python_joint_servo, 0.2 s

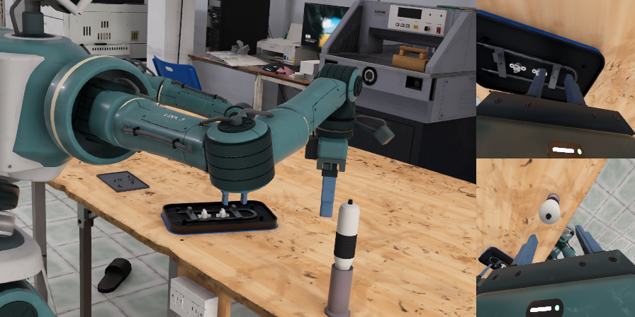R joints 74 91 -62 110 -86 101 -110, 349 -461 214, 1 0 -100, -77 -64 -1, 74. L joints 83 1 -99 59 89 -79 -53, 525 -30 48, 0 -1 -100, 93 -37 0, 38. Torso joints 340. Base. Camera -485 -1133 592, 65 71 -28, 75 -66 6
right.servo_j([1.298, 1.590, -1.084, 1.919, -1.495, 1.768, -1.929])
right.gripper.move(0.074)
left.servo_j([1.449, 0.013, -1.722, 1.036, 1.549, -1.372, -0.921])
left.gripper.move(0.038)
torso.move(0.340)
base.move(0.000, 0.000, 0.000)

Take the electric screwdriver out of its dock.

left.servo_j([1.466, 0.018, -1.709, 1.043, 1.557, -1.392, -0.920])
